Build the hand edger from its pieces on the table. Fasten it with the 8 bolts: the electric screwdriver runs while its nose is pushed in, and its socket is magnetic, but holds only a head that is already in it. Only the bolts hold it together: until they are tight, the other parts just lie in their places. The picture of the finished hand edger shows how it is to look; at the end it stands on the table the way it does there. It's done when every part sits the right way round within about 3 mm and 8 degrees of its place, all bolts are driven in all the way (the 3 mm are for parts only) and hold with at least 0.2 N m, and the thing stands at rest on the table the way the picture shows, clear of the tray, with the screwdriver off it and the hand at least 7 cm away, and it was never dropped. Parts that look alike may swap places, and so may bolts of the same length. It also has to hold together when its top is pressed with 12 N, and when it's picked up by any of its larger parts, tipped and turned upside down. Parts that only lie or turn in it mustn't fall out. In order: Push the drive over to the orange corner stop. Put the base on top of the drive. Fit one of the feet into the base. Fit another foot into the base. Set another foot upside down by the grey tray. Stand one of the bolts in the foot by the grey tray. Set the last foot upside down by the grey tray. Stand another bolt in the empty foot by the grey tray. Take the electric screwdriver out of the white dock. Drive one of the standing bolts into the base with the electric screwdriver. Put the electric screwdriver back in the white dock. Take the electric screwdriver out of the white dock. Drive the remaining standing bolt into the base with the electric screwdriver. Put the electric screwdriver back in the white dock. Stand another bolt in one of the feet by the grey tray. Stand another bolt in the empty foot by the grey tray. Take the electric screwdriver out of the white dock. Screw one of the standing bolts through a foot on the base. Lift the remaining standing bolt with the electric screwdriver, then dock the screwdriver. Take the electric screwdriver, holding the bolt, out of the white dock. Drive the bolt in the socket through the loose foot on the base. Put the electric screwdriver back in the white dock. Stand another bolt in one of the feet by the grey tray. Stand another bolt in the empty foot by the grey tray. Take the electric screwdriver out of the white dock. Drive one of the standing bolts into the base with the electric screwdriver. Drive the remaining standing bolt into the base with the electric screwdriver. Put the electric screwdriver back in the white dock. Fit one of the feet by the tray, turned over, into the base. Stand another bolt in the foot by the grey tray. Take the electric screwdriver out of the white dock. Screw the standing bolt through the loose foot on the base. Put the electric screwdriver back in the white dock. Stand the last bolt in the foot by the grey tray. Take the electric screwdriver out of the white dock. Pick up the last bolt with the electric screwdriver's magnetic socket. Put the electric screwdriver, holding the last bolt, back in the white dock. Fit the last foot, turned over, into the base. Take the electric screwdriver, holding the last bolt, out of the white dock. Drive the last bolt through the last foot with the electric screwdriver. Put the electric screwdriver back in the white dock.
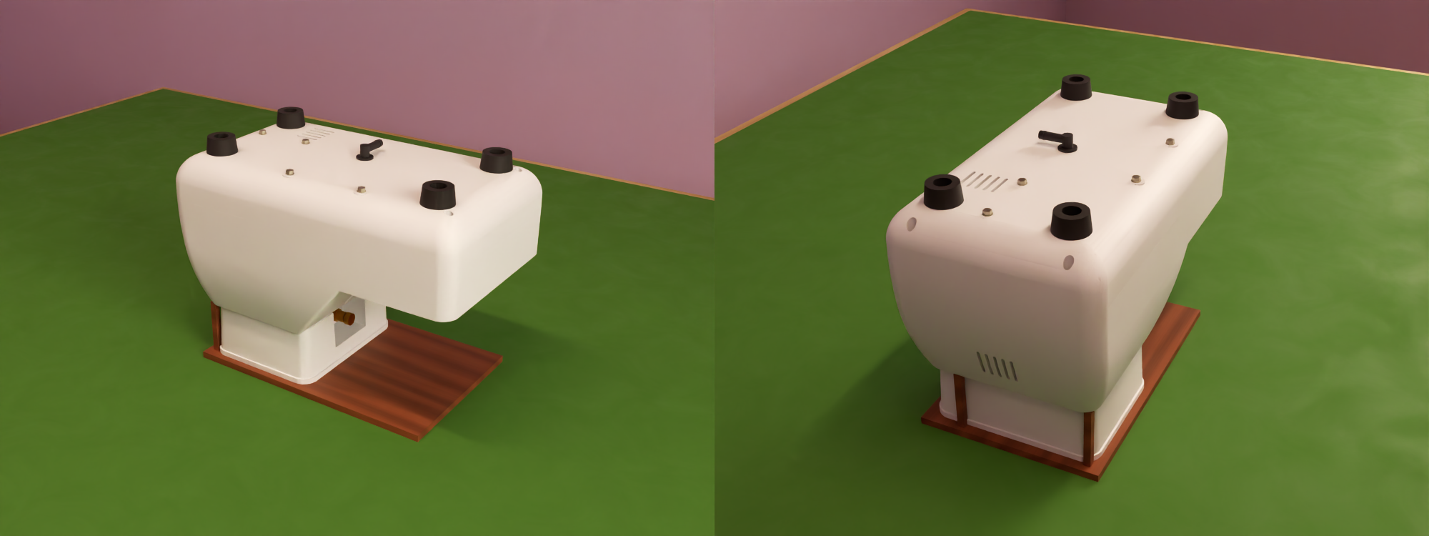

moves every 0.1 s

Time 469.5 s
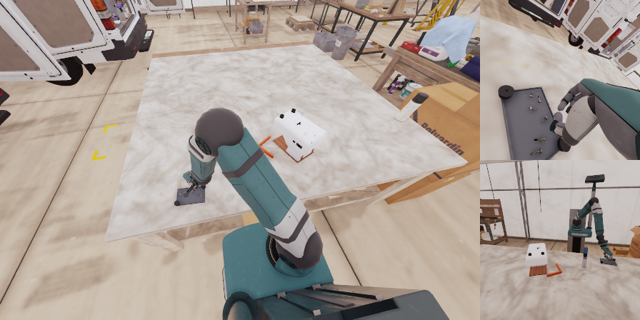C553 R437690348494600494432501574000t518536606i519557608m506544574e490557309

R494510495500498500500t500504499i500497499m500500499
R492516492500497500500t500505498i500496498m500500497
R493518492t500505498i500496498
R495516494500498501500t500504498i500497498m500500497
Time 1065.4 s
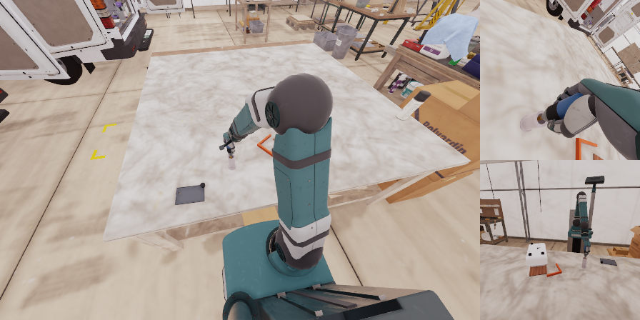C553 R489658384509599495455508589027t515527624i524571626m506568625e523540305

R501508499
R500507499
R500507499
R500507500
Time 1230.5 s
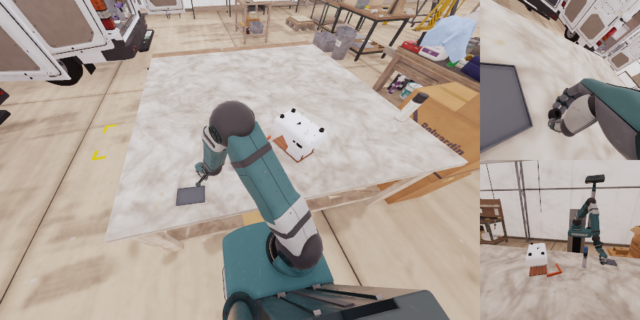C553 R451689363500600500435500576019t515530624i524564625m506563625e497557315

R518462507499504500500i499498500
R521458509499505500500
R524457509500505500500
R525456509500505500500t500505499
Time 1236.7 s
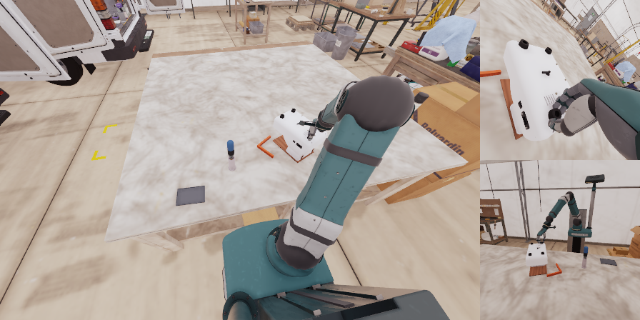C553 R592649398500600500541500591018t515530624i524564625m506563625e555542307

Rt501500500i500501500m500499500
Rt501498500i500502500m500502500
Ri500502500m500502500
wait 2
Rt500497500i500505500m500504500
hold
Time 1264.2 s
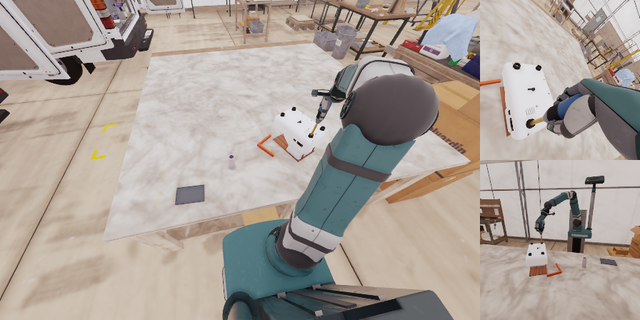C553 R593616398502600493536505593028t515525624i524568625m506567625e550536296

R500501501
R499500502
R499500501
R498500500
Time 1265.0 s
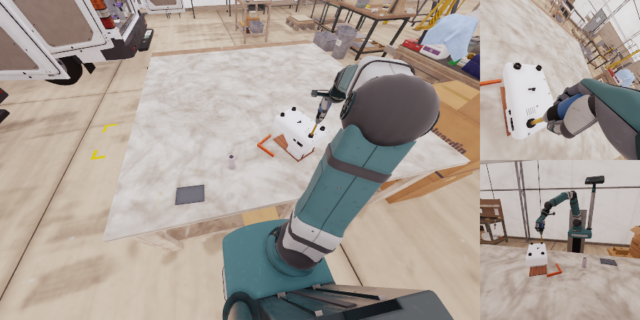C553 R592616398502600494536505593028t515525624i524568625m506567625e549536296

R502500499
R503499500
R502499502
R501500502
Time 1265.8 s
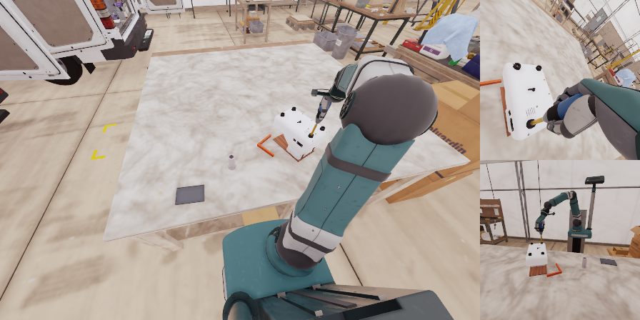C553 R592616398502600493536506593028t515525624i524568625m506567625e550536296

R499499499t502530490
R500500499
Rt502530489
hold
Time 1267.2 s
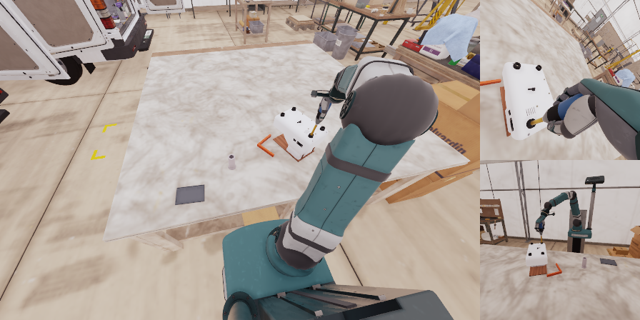C553 R592617398502600494536505593028t514525624i524568625m506567625e550536297

hold
hold
R500505500t504530489
hold
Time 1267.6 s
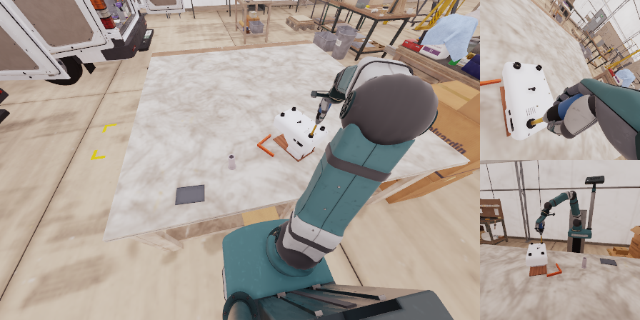C553 R592617398502600494536505593028t514525624i524567625m506567625e550536297

hold
hold
R500505500
hold
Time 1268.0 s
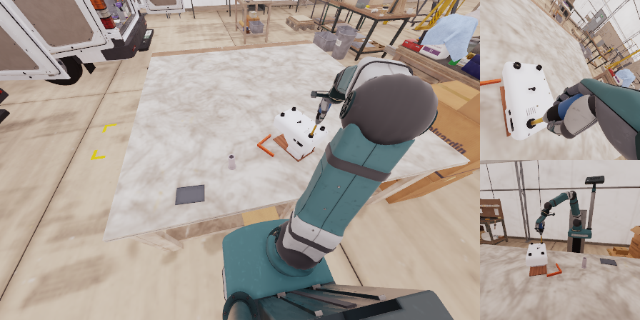C553 R592617398502600494536505593028t514525624i524567625m506567625e550536297

hold
R500505500
hold
hold
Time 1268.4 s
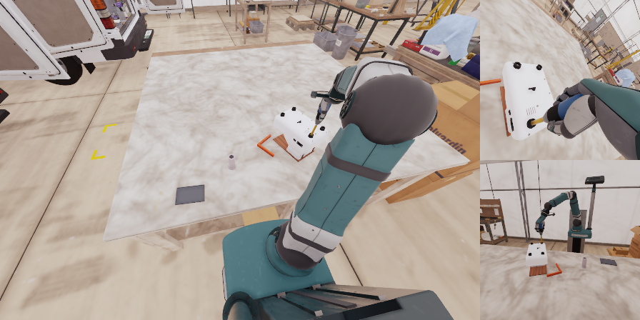C553 R592618398502600494536505593028t514525624i524567625m506567625e550536297

hold
hold
R500505500
hold
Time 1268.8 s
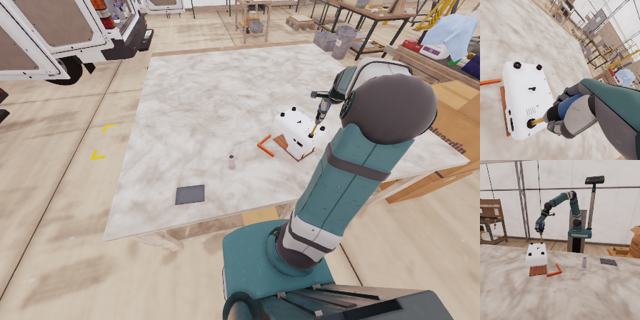C553 R592618398502600494536505593028t514525624i524567625m506567625e550536297

hold
R500505500
Rt505530489
R500505500
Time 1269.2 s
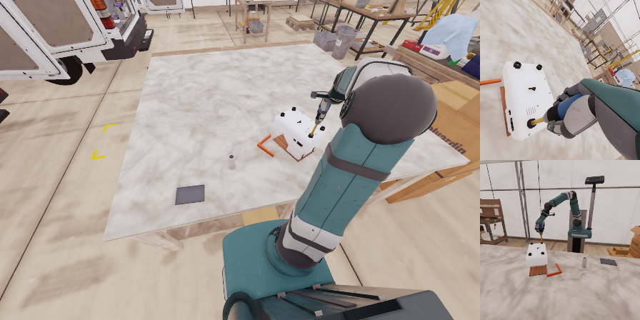C553 R593618398502600494536505593028t515525624i524567625m506567625e550536297

R500506500
Ri497485495
Rm500488496
hold
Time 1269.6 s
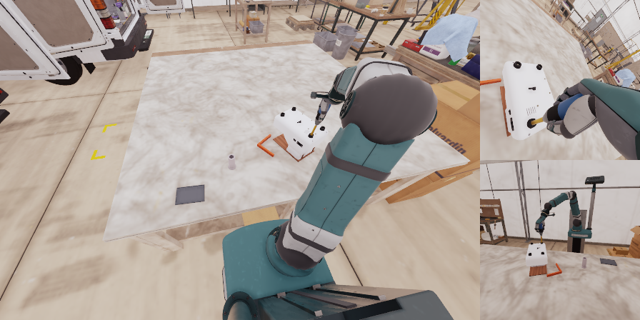C553 R593618398502600494536505593028t515525624i524568625m506567625e550536297

hold
hold
R500506500
hold
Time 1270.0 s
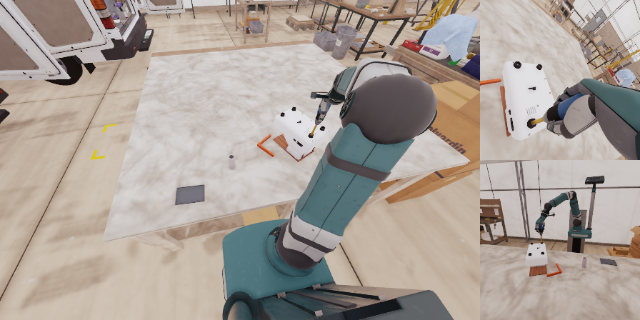C553 R593618398502600494536505593028t515525624i524568625m506567625e550536297

hold
hold
hold
R499506500
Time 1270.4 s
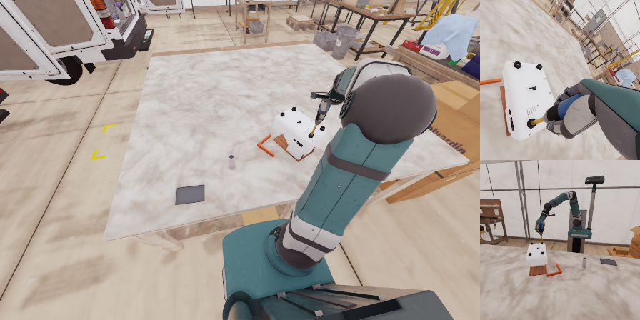C553 R593618398502600494536505593028t515525624i524568625m506567625e550536297

hold
R500506500
R500506500
Rt503530490
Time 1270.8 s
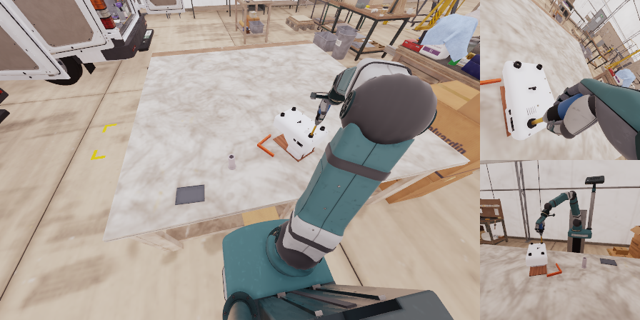C553 R593619398502600494536505593028t515525624i524568625m506567625e550536297

hold
Rt503530489
Ri498486496
hold
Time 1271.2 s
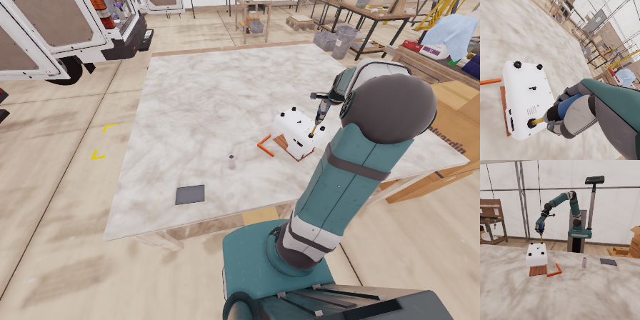C553 R592619398502600494536505593028t515525624i524568625m506567625e550536297

hold
hold
R500506500t507530490
Rt516530490m499486495
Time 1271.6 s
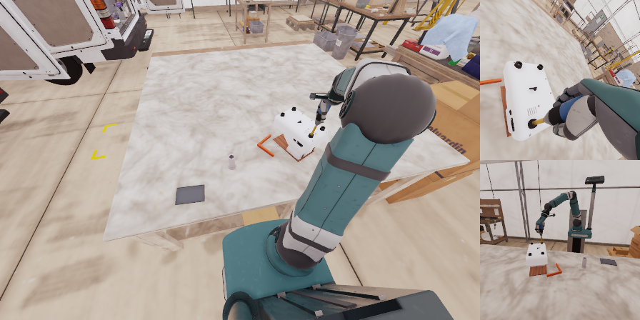C553 R592619399502600494535505594026t503526622i524565625m507568625e550536297

Rt519530490
Rt515530490i497487496
R499505500m499488495
hold
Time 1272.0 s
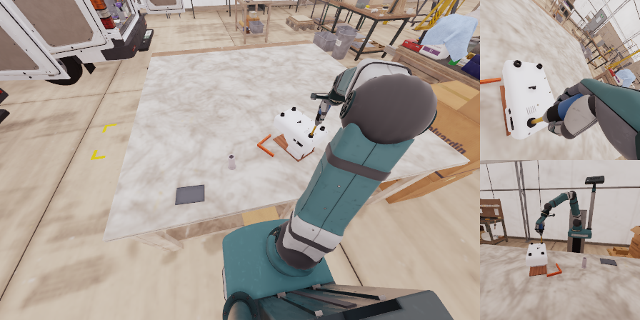C553 R593619398502600494535505593028t513525624i523568625m506566625e550536297

hold
Ri498484495
hold
hold
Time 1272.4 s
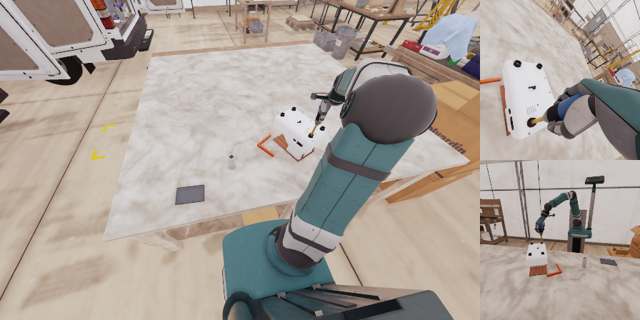C553 R593619398502600494536505593028t514525624i523568625m506566625e550536297

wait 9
Rt509530489
hold
hold
hold
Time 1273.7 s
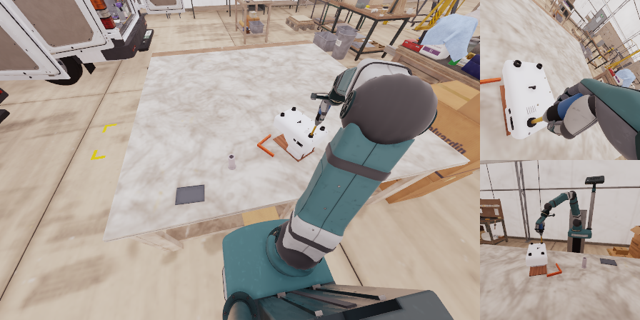C553 R593619398502600494536505593027t514525624i523568625m506566625e550536297

hold
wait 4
Rm500489496
hold
hold
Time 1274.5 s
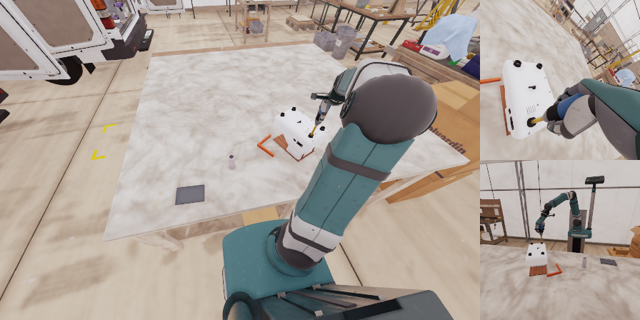C553 R593619398502600494536505593027t515525624i523569625m506566625e550536297

hold
hold
hold
hold
Rt507530489
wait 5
R497502501t506530489
R497496501
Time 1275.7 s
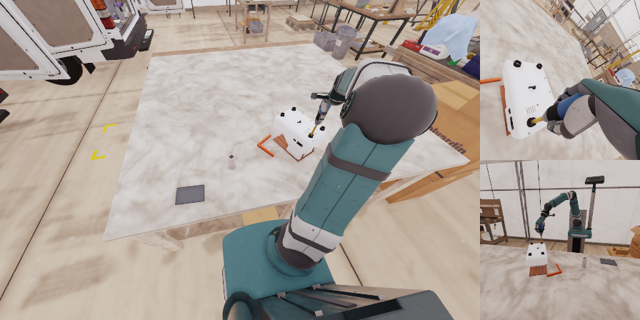C553 R593619398502600494536505593027t515525624i523569625m506566625e550536297

R496490501
R497487502t506530490
R497481502m500488495
R495481501500499500500
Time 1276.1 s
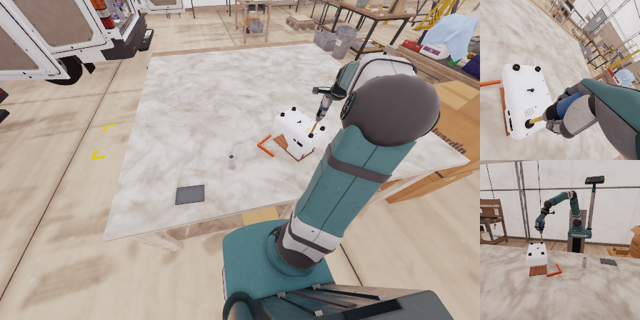C553 R592613398502600493535505593027t517525624i523569625m506566626e549536296

R490482503500498500500t503529490
R482482503500497500500
R472483503500495500500
R461485505500492500500
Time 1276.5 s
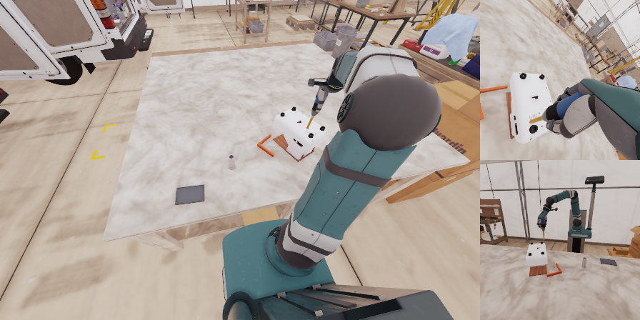C553 R583606399503600494529505595027t517525624i523569625m506566625e547535293

R454486506500490500500t502529490
R451486506500490500500
R449490504500490500500
R447496503500490501500
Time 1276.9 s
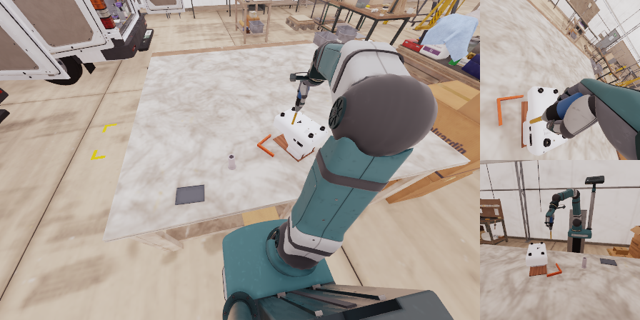C553 R563601401504600494514505599027t516525624i523569625m506566625e542533290

R447504501500489501500
R449511500500489500500t502529490
R451518499500490500500
R453523497500491501500
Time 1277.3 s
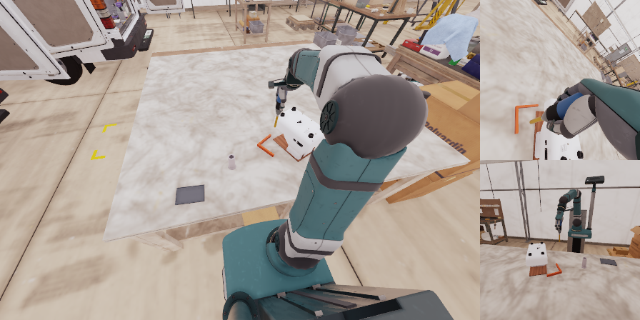C553 R542607401505600495499506600027t516525624i523569625m506566625e539533289

R453525494500491501500
R452525492500490500500t502529490
R453524491500490500500
R454522489500490500500
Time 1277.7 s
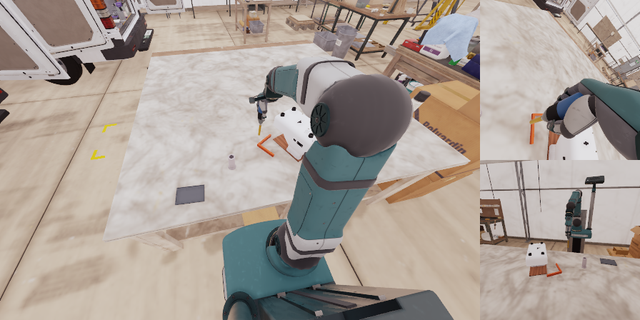C553 R523618398506600495484506599027t515525624i523569625m506566625e536533290

R455521487500490500500
R456522487500490500500
R457525485500491500500t502529490
R458525483500491501500
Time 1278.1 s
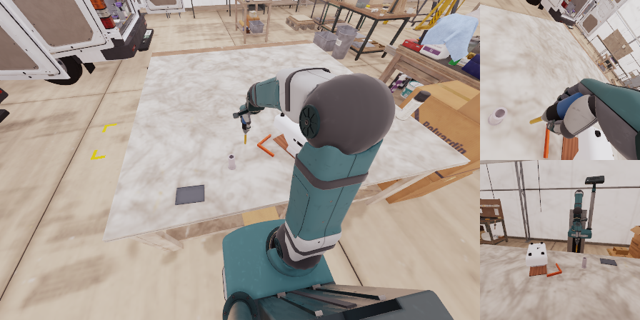C553 R506628392507600496470506595027t515525624i523569625m506566625e532534291

R459524481500491500500
R461524480500490500500
R467520483500492500500
R475514487500494500500
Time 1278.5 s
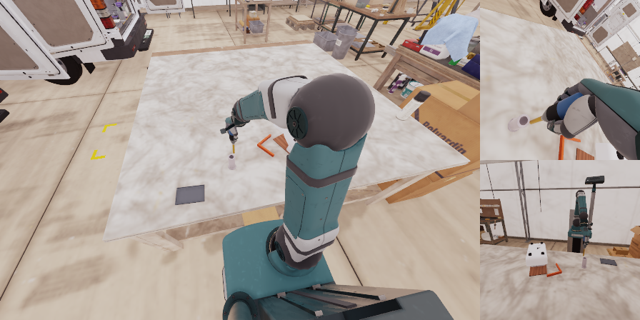C553 R491638385508600497458506591027t515525624i523569625m506566625e529535293

R485508492
R493503496t502529490
hold
R498498499500500500500
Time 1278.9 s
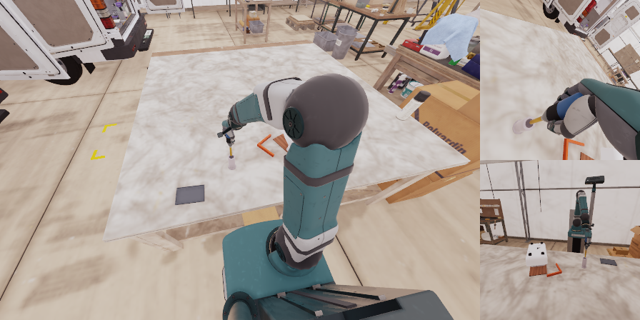C553 R489639384508600497456506590027t515526624i523569625m506566625e527535294

R499498500
hold
hold
hold
Rt502528490
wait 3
Rt501528490
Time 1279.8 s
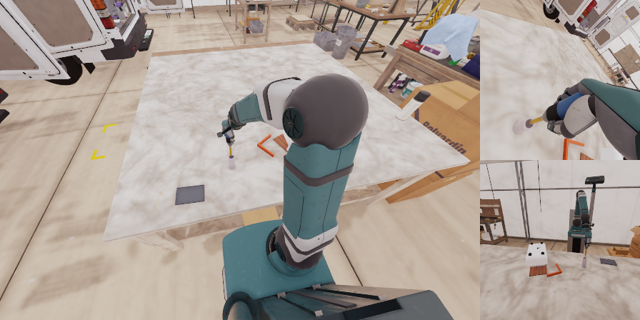C553 R489639384508600497456506590027t515525624i523569625m506566625e527535294

hold
hold
hold
Rt503528490
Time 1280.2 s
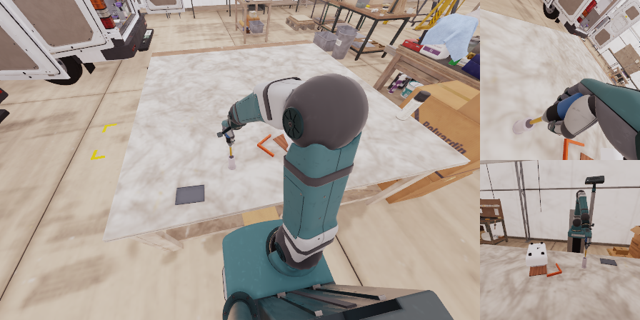C553 R489639384508600497456506590027t513526624i523569625m506566626e527535294

hold
R500500500
R500506500
R501513499500501501500
R501520499
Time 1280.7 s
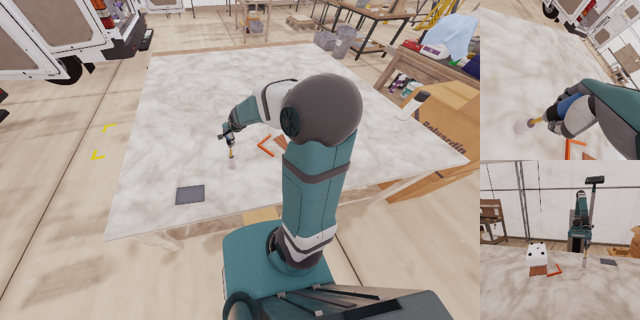C553 R489643384507600497457506590027t513526624i523569625m506566626e527535295

R501525499
R501527500
R501528500
R500524500
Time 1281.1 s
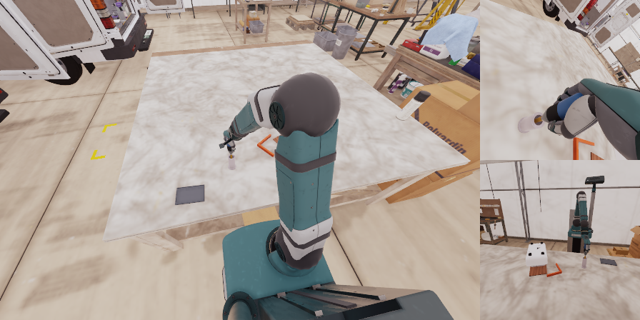C553 R489654384507600497457506590027t513526624i523569625m506566626e524539302

R499518500
R499512500
R500509500t504528490m500488494
R500508501
